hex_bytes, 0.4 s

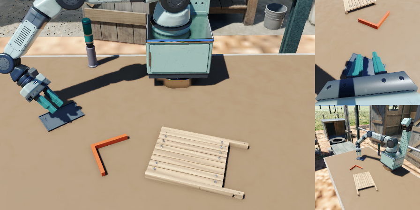R -373 833 916, 69 65 -31, -40 -1 -91, 30. Camera 915, 0 67 74, 100 0 0

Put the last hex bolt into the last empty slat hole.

53C8886724AE9FAA6EAEE
